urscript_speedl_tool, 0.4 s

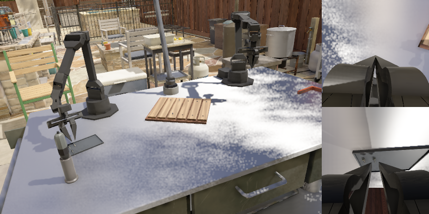R -432 539 926, 34 82 -46, 81 0 59, 13. L 468 386 1309, -1 100 -9, -100 0 6, 0. Camera 574, -3 41 91, 100 8 0

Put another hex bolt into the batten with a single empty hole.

speedl(in_tool([0.001, -0.003, 0.003, 0.01, -0.01, 0.01]), a=5) # right
rq_move(205) # right
speedl(in_tool([0.000, 0.000, 0.000, 0.00, 0.00, 0.00]), a=5) # left
rq_move(255) # left
